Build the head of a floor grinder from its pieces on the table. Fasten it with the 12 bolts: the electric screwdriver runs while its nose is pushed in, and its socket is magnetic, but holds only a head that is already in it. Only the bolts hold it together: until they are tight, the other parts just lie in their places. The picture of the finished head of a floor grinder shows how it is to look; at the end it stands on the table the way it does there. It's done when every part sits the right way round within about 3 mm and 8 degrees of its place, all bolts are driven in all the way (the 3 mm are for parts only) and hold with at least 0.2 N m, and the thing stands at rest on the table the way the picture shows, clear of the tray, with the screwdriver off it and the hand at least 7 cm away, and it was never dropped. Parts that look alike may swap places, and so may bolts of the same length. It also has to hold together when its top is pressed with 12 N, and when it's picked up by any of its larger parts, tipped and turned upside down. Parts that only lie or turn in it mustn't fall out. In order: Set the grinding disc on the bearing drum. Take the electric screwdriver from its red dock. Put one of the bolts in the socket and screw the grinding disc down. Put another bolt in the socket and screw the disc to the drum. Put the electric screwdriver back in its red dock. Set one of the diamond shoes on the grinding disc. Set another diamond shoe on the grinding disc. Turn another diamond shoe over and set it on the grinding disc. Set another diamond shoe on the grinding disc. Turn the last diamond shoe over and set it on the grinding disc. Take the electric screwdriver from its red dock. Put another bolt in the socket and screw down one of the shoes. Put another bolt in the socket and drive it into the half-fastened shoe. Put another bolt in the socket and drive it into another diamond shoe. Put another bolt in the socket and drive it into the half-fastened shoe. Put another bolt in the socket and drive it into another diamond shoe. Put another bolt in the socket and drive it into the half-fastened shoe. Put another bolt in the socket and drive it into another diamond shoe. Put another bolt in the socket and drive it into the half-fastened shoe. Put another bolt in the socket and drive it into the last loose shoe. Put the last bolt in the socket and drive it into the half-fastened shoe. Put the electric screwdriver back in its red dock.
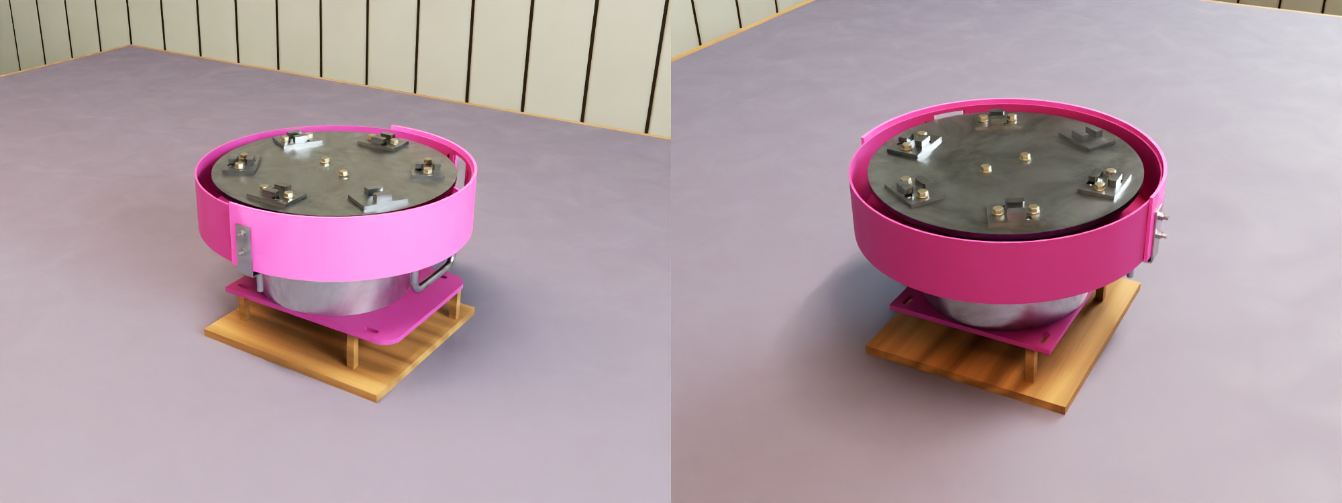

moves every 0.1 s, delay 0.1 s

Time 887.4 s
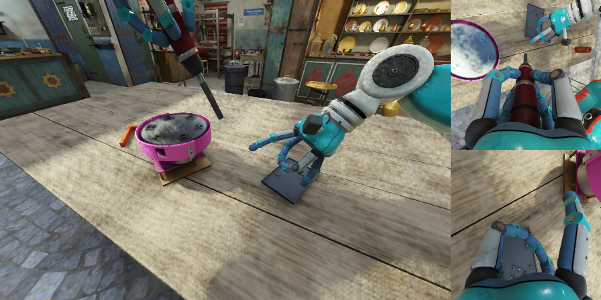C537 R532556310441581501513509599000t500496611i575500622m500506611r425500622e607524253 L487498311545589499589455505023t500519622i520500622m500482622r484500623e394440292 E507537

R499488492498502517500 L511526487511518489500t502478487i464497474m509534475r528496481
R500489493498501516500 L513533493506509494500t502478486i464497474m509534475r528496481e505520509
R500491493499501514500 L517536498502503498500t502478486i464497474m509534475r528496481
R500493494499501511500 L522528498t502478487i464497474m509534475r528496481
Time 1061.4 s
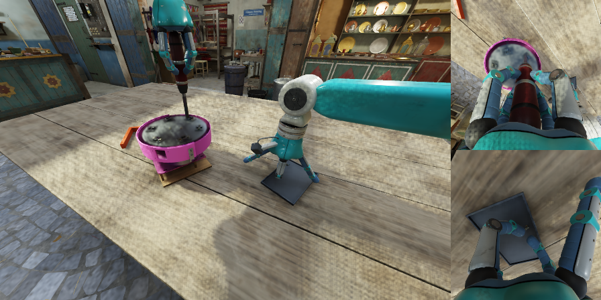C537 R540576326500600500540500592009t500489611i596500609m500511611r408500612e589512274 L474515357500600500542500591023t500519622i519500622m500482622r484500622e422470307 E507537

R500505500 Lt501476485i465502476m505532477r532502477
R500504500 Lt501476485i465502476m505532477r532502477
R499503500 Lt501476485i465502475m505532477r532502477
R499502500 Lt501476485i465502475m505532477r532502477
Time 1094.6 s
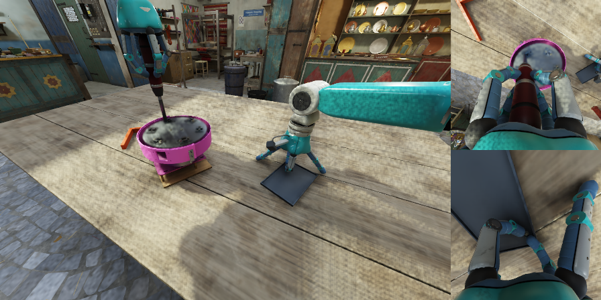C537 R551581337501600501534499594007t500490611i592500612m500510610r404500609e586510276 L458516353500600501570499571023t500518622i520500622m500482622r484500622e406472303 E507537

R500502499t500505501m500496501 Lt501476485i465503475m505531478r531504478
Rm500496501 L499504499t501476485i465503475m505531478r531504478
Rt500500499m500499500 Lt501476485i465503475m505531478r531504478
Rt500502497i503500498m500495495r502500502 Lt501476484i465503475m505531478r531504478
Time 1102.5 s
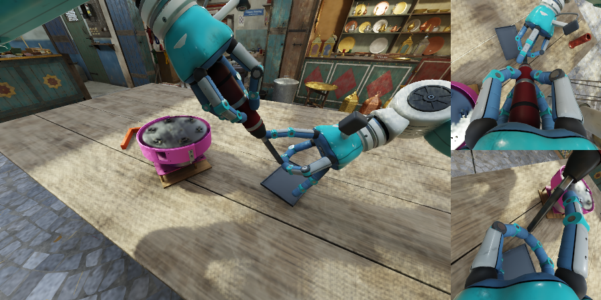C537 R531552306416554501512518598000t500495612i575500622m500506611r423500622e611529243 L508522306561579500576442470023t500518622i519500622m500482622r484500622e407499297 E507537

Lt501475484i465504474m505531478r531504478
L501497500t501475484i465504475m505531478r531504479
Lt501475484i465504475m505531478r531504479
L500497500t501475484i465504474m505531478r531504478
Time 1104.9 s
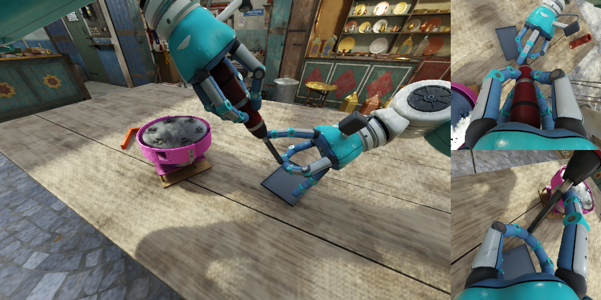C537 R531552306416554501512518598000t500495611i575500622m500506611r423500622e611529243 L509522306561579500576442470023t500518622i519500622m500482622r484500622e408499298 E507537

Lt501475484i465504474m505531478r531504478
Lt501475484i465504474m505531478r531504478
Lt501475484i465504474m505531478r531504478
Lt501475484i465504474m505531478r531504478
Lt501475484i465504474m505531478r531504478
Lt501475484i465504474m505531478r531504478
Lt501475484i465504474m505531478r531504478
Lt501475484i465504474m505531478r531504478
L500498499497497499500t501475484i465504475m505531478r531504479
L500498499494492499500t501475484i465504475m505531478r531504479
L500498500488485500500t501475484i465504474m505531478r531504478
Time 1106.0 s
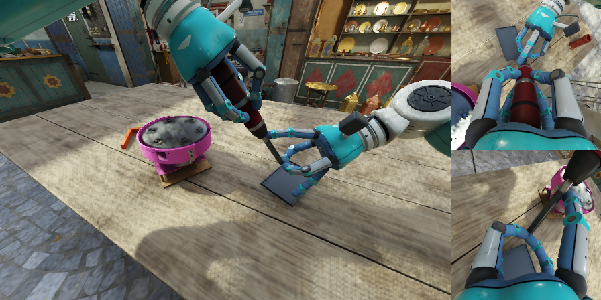C537 R531552306416554501512518598000t500495611i575500622m500506611r423500622e611529243 L509522306561579499576441472023t500518622i519500622m500482622r484500622e408499297 E507537

L500497499483478500500t501475484i465504475m505531479r531504479
Rt500508493 L500498499480473500500t501475484i465504475m505531478r531504479
L500498499478472500500t501475484i465504475m505531478r531504479
L500498499478472500500t501475484i465504475m505531478r531504479
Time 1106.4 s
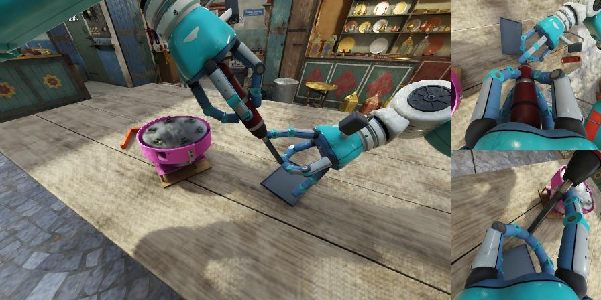C537 R531552306416554501512518598000t500496611i575500622m500506611r423500622e611529243 L509522306561579500579439511023t500518622i519500622m500482622r484500622e408501297 E507537

L500498499479472500500t501475484i465504475m505531478r531504479
L500497499480473499500t501475484i465504475m505531478r531504478
Rt500507494m500488490 L500497499481475499500t501475484i465504475m505531478r531504478e505511496
Lt501475484i465504475m505531478r531504479
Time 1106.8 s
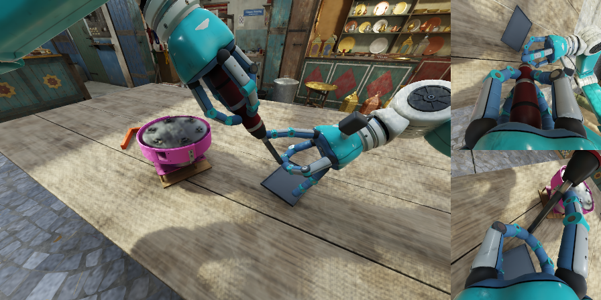C537 R531552306416554501512518598000t500496611i575500622m500506612r423500622e611529243 L509522306561579500563451560023t500518622i519500622m500482622r484500622e409505295 E507537

Rm500489492r500500499 L501499500501501500500t501475484i465504475m505531478r531504478
L500498500502502500500t501475484i465504476m505531479r531504479
Rr500500499 L500498499495494500500t501475484i465504476m505531479r531504479
Rr501500500 Lt501475484i465504475m505531478r531504478
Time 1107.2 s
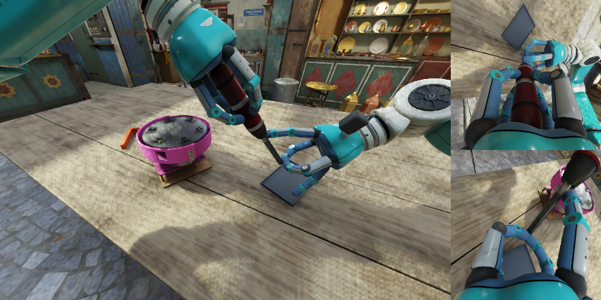C537 R531551306416554501512518598000t500497610i575500622m500505610r424500621e611529243 L510522306561579500556457571023t500518622i519500622m500482622r484500622e411507295 E507537

Rr501500501 L500497499501501500500t501475484i465504475m505531478r531504478
L500497499504504500500t501475484i465504475m505531478r531504478
Lt501475484i465504475m505531478r531504478
Lt501475484i465504475m505531478r531504478
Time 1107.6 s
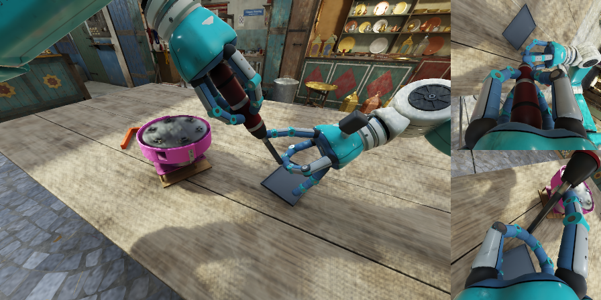C537 R531551306416554501512518598000t500497610i575500622m500504610r424500622e611529243 L510522306561579500556457571023t500518622i519500622m500482622r484500622e411506295 E507537

Lt501475484i465504475m505531478r531504478
Lt501475484i465504475m505531478r531504478
Lt501475484i465504475m505531478r531504478
Lt501475484i465504475m505531478r531504478
Lt501475484i465504475m505531478r531504478
Lt501475484i465504475m505531478r531504478
Lt501475484i465504475m505531478r531504478
Lt501475484i465504475m505531478r531504478
Lt501475484i465504476m505531479r531504479
Lt501475484i465504476m505531479r531504479
Lt501475484i465504475m505531478r531504478
Lt501475484i465504475m505531478r531504478
Lt501475484i465504475m505531478r531504478
Lt501475484i465504476m505531479r531504479
Lt501475484i465504476m505531479r531504479
Lt501475484i465504476m505531479r531504479
Lt501475484i465504475m505531478r531504478
Lt501475484i465504475m505531478r531504478
Lt501475484i465504476m505531479r531504479
R499498499 Lt501475484i465504476m505531479r531504479
Lt501475484i465504475m505531479r531504478
Lt501475484i465504475m505531479r531504478
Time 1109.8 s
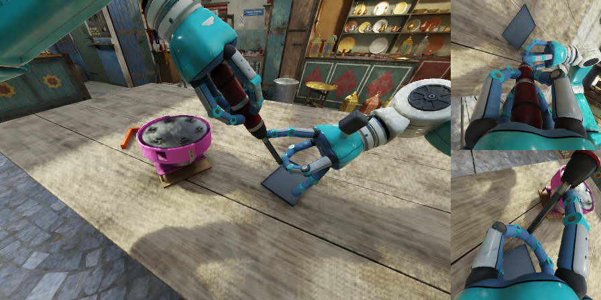C537 R531551306416554501512518598000t500497610i575500622m500504610r424500622e611529243 L510522306561579500556457571023t500518622i519500622m500482622r484500623e411506295 E507537

Lt501475484i465504476m505531479r531504479
R500497499 Lt501475484i465504476m505531479r531504479
Lt501475484i465504476m505531479r531504479
R499497499t500504497i504500498m500492494r496500498 Lt501475484i465504475m505531479r531504478
Rt500499499i511500494m500499497r489500494 Lt501475484i465504475m505531479r531504478
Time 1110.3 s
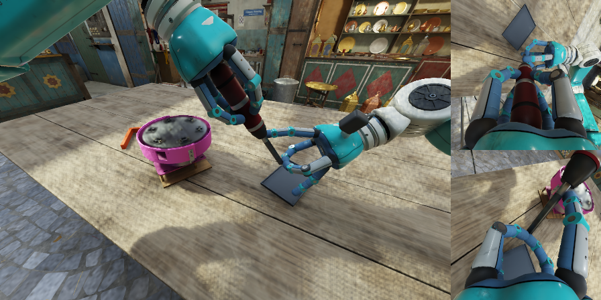C537 R531551306416554501513518598000t500497610i575500622m500504610r424500622e611529243 L510522306561579500556457571023t500518622i519500622m500482622r484500623e411506295 E507537

R498498499t500494501i517500490m500504500r486500492 Lt501475484i465504475m505531478r531504478
Rt500493501i515500490m500505501r483500488 Lt501475484i465504475m505531478r531504478
Rt500495502i512500491m500505502r489500492 Lt501475484i465504475m505531478r531504478
R500498499t500497501i508500493m500505502r492500494 Lt501475484i465504476m505531479r531504478
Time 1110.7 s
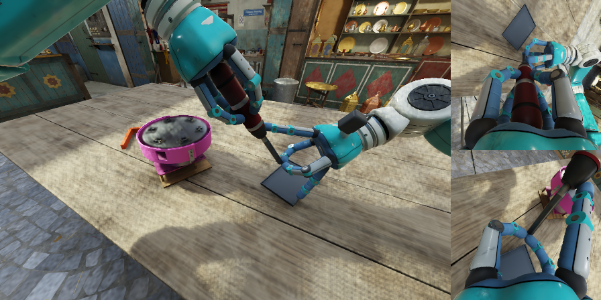C537 R530551306416554501513518598003t500491611i591500613m500508610r409500613e611529243 L510522306561579500556457571023t500518622i519500622m500482622r484500623e411506295 E507537

Rm500504501 Lt501475484i465504476m505531479r531504478
Ri503500497 Lt501475484i465504476m505531479r531504478
R502498499i502500498m500503501 L500498499500500499500t501475484i465504476m505531479r531504478
R504497499i502500498m500502501r499500499 Lt501475484i465504476m505531479r531504478
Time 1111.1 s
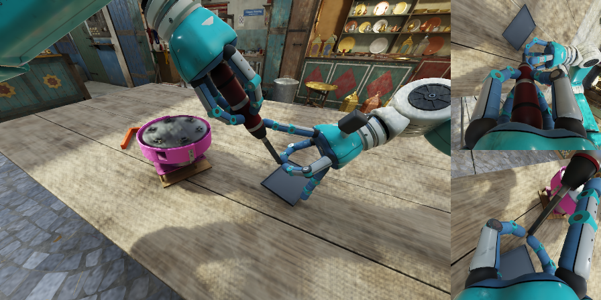C537 R530551306416554501512518598009t500489611i595500610m500511611r405500610e611529243 L510522306561579500556457571023t500518622i519500622m500482622r484500623e411506295 E507537

R509496499i502500498m500501501 L497496499t501475484i465504475m505531479r531504478
R514495499m500499500 L493496499t501475484i464504473m505531478r531504478
R518494499500500499500i503500497m500498499 L486494500t501475484i464504473m505531478r531504478
R521493499500500498500i502500498 L481491500t501475484i464504474m505531478r531504478
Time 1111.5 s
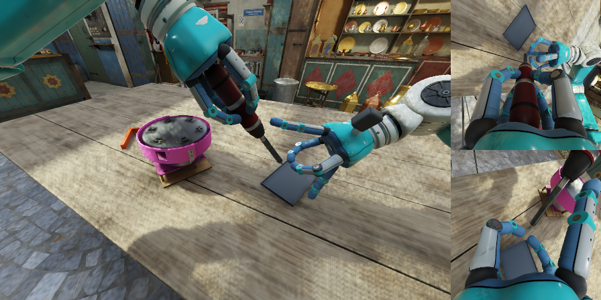C537 R535550306416554501513518598010t500489611i594500611m500512612r405500610e613528242 L508522306562579500556457571023t500518622i519500622m500482622r484500622e409506294 E507537

R522489496501500494500 L478485501500500501500t501475484i464504474m505531478r531504478
R520484493500500489500 L478479502500500502500t501475484i464504474m505531478r531504478
R517478492500500485500 L479477510500500505500t501475484i464504474m505531478r531504478
R513475492500499482500i502500498 L479479519500500508500t501475484i464504474m505531478r531504478
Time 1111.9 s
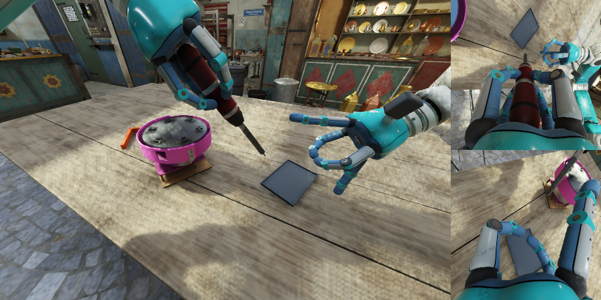C537 R545545304423564501515516598008t500489611i593500611m500511611r405500610e620523241 L498515308560580500557458571023t500518622i519500622m500482622r484500622e402503294 E507537

R511474492500499482500 L477485529500500511500t501475484i464504474m505531478r531504478
R512472492500500482500 L474490535500500514500t501475484i464504474m505531478r531504478
R513472492500500481500i502500498 L471494537500500515500t501475484i464504474m505531478r531504478
R513473492499500481500 L470494538500500515500t501475484i464504474m505531478r531504478
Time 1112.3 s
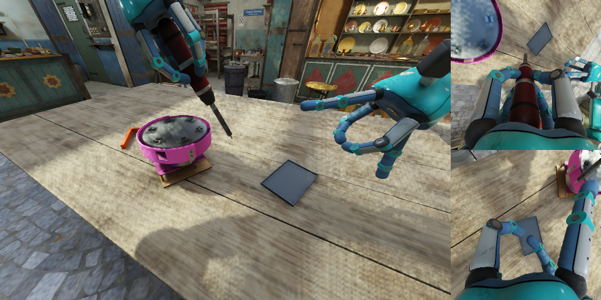C537 R551534301444583501518511598008t500489611i592500612m500511611r405500610e626511247 L487511321544590500563469571023t500518622i519500622m500482622r484500622e401492298 E507537

R513473492499500481500i502500498 L470494539500500515500t501475484i464504474m505531478r531504478
R514473491500500481500i504500496 L472493539501500516500t501475484i464504474m505531478r531504478
R514472491500500482500i505500496 L474493538501500516500t501475484i464504474m505531478r531504478
R513472491500500482500e501460518 L475492537500500515500t501475484i464504473m505531478r531504478e515472509
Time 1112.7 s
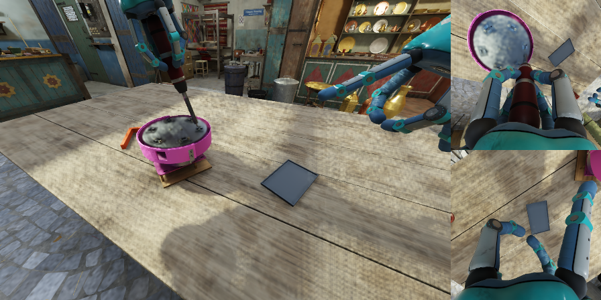C537 R557523297470595501521506598008t500489611i591500613m500511611r405500610e628498255 L474509339522598499569485571023t500518622i519500622m500482622r484500622e404481301 E507537

R512474491500500483500e502454515 L476494533500500513500t501475484i464504473m505531478r531504478
R511476491499500484500e500458512 L478495529501500512500t501475484i464504473m505531478r531504478
R508483493499500488500e498470509 L485498519501500509500t501475484i464504474m505531478r531504478
R505489496500500492500 L492500510501500505500t501475484i464504474m505531478r531504478
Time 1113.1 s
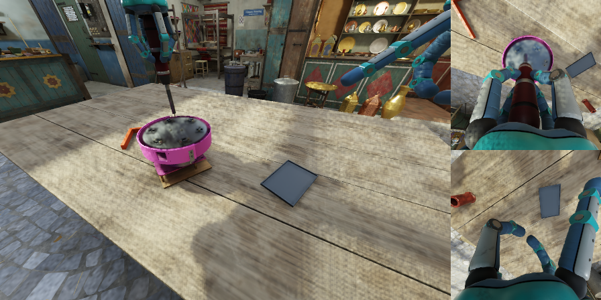C537 R563514294495600501522501597008t500489611i596500609m500511611r405500610e629480262 L463508354503600499570499571023t500518622i519500622m500482622r484500622e411472305 E507537

R503494498e499491503 L497500504t501475484i464504473m505531478r531504478
R500496499500499499500 Lt501475484i464504473m505531478r531504478e500498500
R500498498 Lt501475484i464504473m505531478r531504478
Lt501475484i464504473m505531478r531504478
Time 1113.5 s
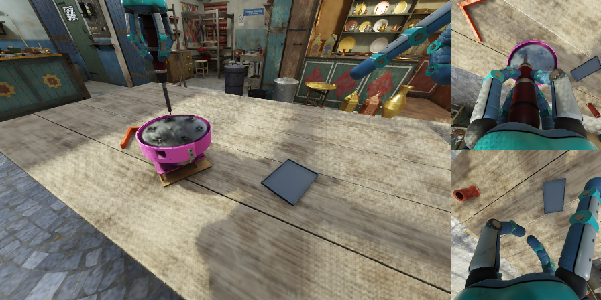C537 R564511293500600500522500598008t500489611i596500609m500511611r405500610e628474263 L462508356500600500570500571023t500518622i519500622m500482622r484500622e412470305 E507537

Lt501475484i464504473m505531478r531504478
Lt501475484i464504473m505531478r531504478
L500498499t501475484i464504473m505531478r531504478
Lt501475484i464504473m505531478r531504478
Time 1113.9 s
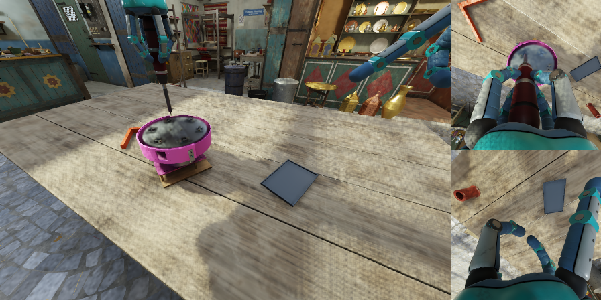C537 R564511293500600500522500598008t500489611i596500609m500511611r405500610e628474263 L462509356500600500570500571023t500518622i519500622m500482622r484500622e412470305 E507537

Lt501475484i464504473m505531478r531504478
Lt501475484i464504473m505531478r531504478
L500499499t501475484i464504473m505531478r531504478
L500501499t501475484i464504473m505531478r531504478
L500503499t501475484i464504473m505531478r531504478
L500504499t501475484i464504473m505531478r531504478
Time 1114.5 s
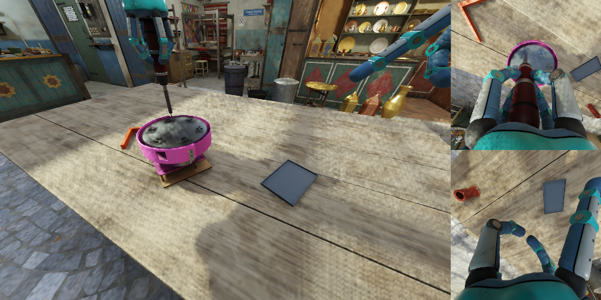C537 R564511293500600500522500598008t500489611i596500609m500511611r405500610e628474263 L462510356500600500570500571023t500518622i519500622m500482622r484500622e412471305 E507537

L500504499t501475484i464504473m505531478r531504478
L500503499t501475484i464504473m505531478r531504478
L500502499t501475484i464504473m505531478r531504478
L500502498t501475484i464504473m505531478r531504478
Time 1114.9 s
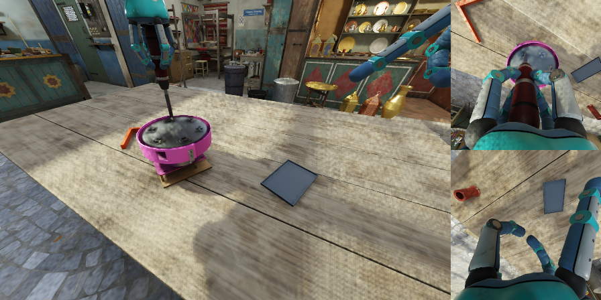C537 R564511293500600500522500598008t500489611i596500609m500511611r405500610e628474263 L462512356500600500570500571023t500518622i519500622m500482622r484500622e412472305 E507537

L500502498t501475484i464504473m505531478r531504478
Lt501475484i464504473m505531478r531504478
Lt501475484i464504473m505531478r531504478
Lt501475484i464504474m505531478r531504478
Lt501475484i464504474m505531478r531504478
Lt501475484i464504474m505531478r531504478
Lt501475484i464504473m505531478r531504478
Lt501475484i464504473m505531478r531504478
Lt501475484i464504474m505531478r531504478
Lt501475484i464504474m505531478r531504478
L500500499t501475484i464504474m505531478r531504478
L500502499t501475484i464504473m505531478r531504478
Lt501475485i464504474m505531478r531504478
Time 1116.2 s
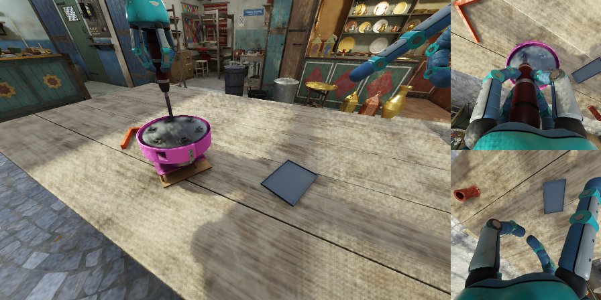C537 R564511293500600500522500598008t500489611i596500609m500511611r405500610e628474263 L462514356500600500570500571023t500518622i519500622m500482622r484500622e412473305 E507537

Lt501476485i464504474m505531478r531504478
Lt501476485i465504475m505531478r531504478
Lt501475484i465504474m505531478r531504478
L499502498t501475484i465504474m505531478r531504478
Lt501475484i464504474m505531478r531504478
L499503499t501476485i465504475m505531478r531504478
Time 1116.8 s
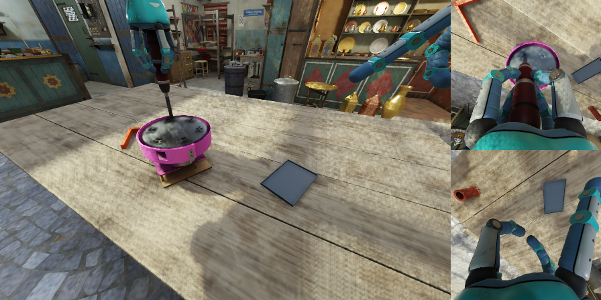C537 R564511293500600500522500598008t500489611i596500609m500511611r405500610e628474263 L462514356500600500570500571023t500518622i519500622m500482622r484500622e412473305 E507537

R500498500 Lt501476485i465504475m505531478r531504478
Lt501476485i465504475m505531478r531504478
Lt501475484i465504475m505531478r531504478
L500503499t501475484i465504475m505531478r531504478
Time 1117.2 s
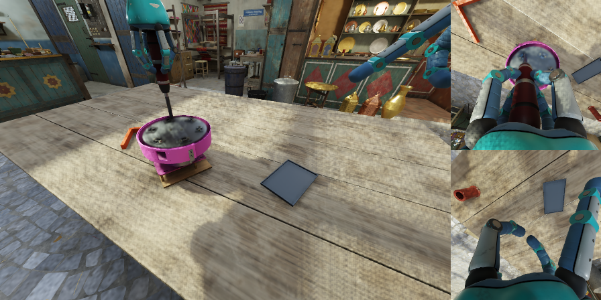C537 R564511293500600500522500598008t500489611i596500609m500511611r405500610e628474263 L462515356500600500570500571023t500518622i519500622m500482622r484500622e412473305 E507537

Lt501476485i465504475m505531478r531504478
L499503499t501476485i465504475m505531478r531504478
L499503499t501476485i465504475m505531478r531504478
Lt501476485i465504476m505531479r531504479
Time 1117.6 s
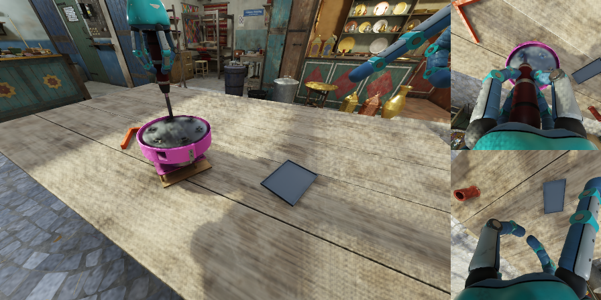C537 R564511293500600500522500598008t500489611i596500609m500511611r405500610e628474263 L462515356500600500570500571023t500518622i519500622m500482622r484500622e412473305 E507537

L499504499t501476485i465504476m505531479r531504479
Lt501475484i465504475m505531478r531504478
Lt501475484i465504475m505531478r531504478
Lt501476485i465504475m505531478r531504478
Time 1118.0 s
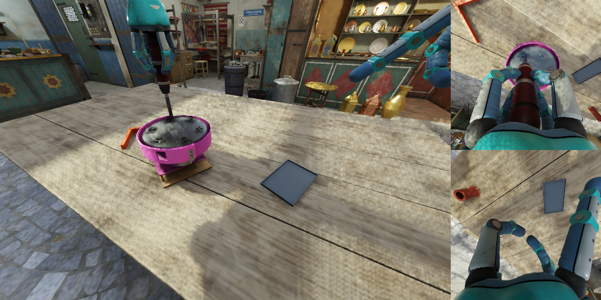C537 R564511293500600500522500598008t500489611i596500609m500511611r405500610e628474263 L462515356500600500570500571023t500518622i519500622m500482622r484500622e412473305 E507537

Lt501476485i465504475m505531478r531504478
Lt501476485i465504475m505531478r531504478
L500504498t501476485i465504476m505531479r531504479
Lt501476485i465504476m505531479r531504479
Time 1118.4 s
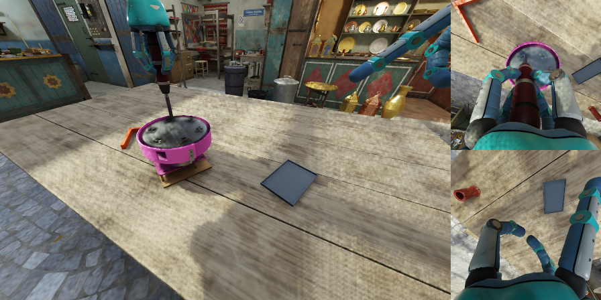C537 R564511293500600500522500598008t500489611i596500609m500511611r405500610e628474263 L462515356500600500570500571023t500518622i519500622m500482622r484500622e412473305 E507537

L499503499t501476485i465504476m505531479r531504479
L499503499t501476484i465504475m505531478r531504478
L499504499t501476484i465504475m505531478r531504478
Lt501476485i465504475m505531478r531504478
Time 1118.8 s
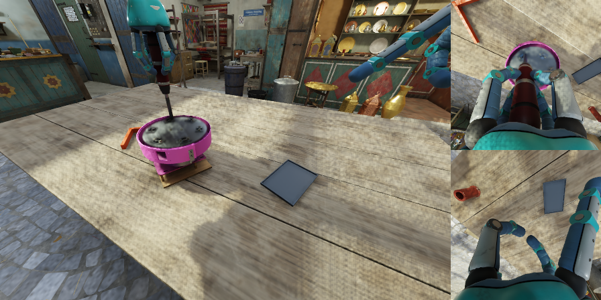C537 R564511293500600500522500598008t500489611i596500609m500511611r405500610e628474263 L462515356500600500570500571023t500518622i519500622m500482622r484500622e412474305 E507537

Lt501476486i465504476m505531479r531504479
Lt501476486i465504476m505531479r531504479
Lt501476485i465504475m505531478r531504478
Lt501476485i465504475m505531478r531504478
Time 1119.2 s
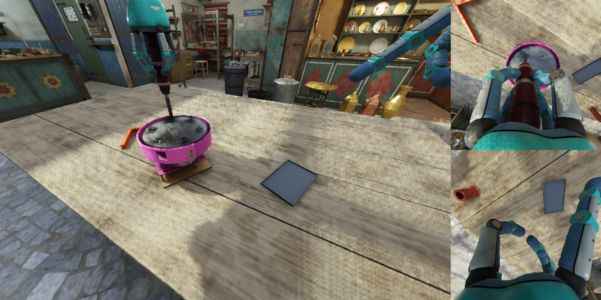C537 R564511293500600500522500598008t500489611i596500609m500511611r405500610e628474263 L462515356500600500570500571023t500518622i519500622m500482622r484500622e411474305 E507537

Lt501476485i465504476m505531479r531504479
Lt501476485i465504476m505531479r531504479
Lt501475485i465504476m505531479r531504479
Lt501475484i465504475m505531478r531504478
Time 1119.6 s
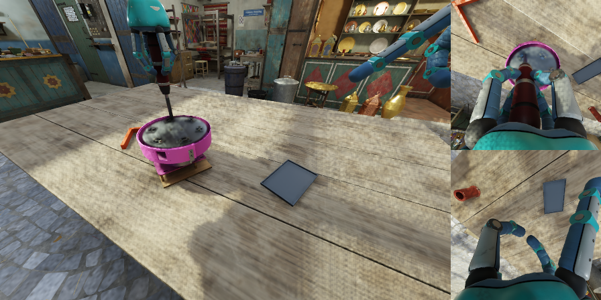C537 R564511293500600500522500598008t500489611i596500609m500511611r405500610e628474263 L462516356500600500570500571023t500518622i519500622m500482622r484500622e411474305 E507537

L499504499t501476485i465504475m505531478r531504478
Lt501476485i465504475m505531478r531504478
Lt501476485i465504475m505531478r531504478
Lt501476485i465504476m505531479r531504479
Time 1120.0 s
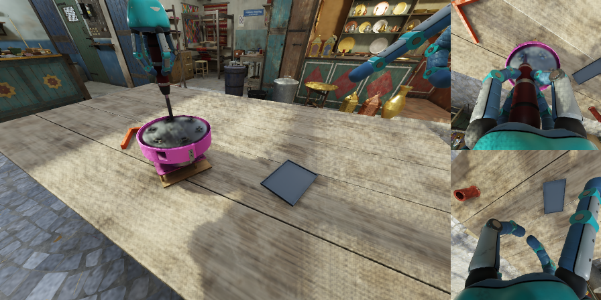C537 R564511293500600500522500598008t500489611i596500609m500511611r405500610e628474263 L462516356500600500570500571023t500518622i519500622m500482622r484500622e411474305 E507537

Lt501476485i465504476m505531479r531504479
Lt501476485i465504476m505531479r531504479
L500504499t501475484i465504475m505531478r531504478
Lt501475484i465504475m505531478r531504478
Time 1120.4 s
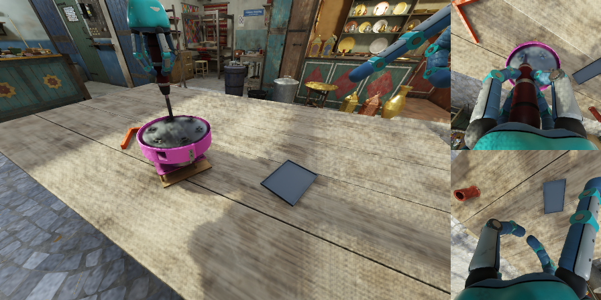C537 R564511293500600500522500598008t500489611i596500609m500511611r405500610e628474263 L462516356500600500570500571023t500518622i519500622m500482622r484500622e411474305 E507537

Lt501476485i465504475m505531478r531504478
Lt501476485i465504476m505531479r530504479
Lt501476486i465504476m505531479r530504479
Lt501476486i465504476m505531479r530504479
